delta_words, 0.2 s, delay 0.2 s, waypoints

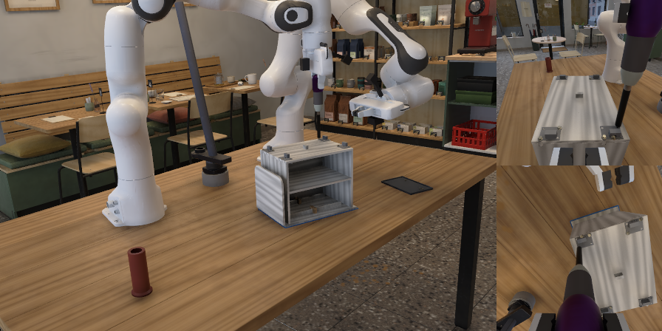R 206 208 1488, 1 100 0, 14 0 -99, 36. L 326 305 1467, -90 16 -40, -41 -1 91, 9. Camera 1343, -2 30 96, 100 6 0

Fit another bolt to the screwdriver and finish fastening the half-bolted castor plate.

R down 5 cw 1 close 10 L up 1 open 1
